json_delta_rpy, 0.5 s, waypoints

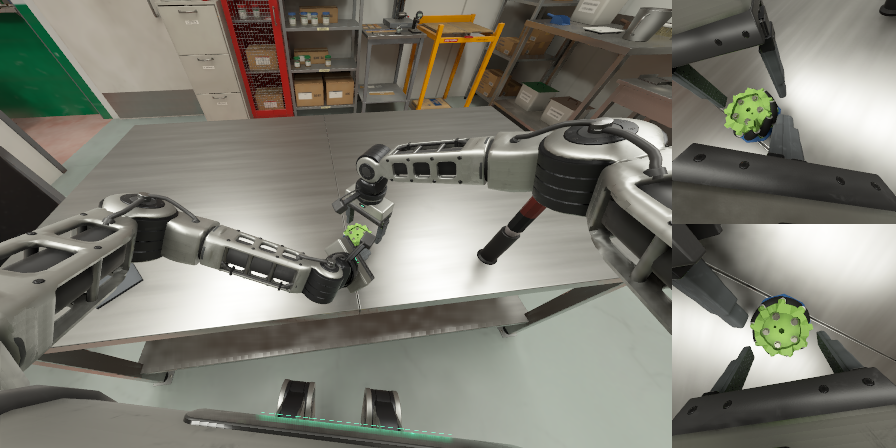R 504 -35 38, 1 2 -100, 62 78 2, 88. L 432 -40 25, 69 -41 -60, -70 -59 -40, 0. Base. Head 5 50. Camera 117 7 513, 64 6 -77, 9 -100 0

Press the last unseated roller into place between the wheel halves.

{"right": {"position": {"x": -17.0, "y": 11.0, "z": 0.4}, "rotation": {"roll": 6.0, "pitch": -5.0, "yaw": 25.4}}, "left": {"position": {"x": -0.1, "y": -0.1, "z": 0.0}}}
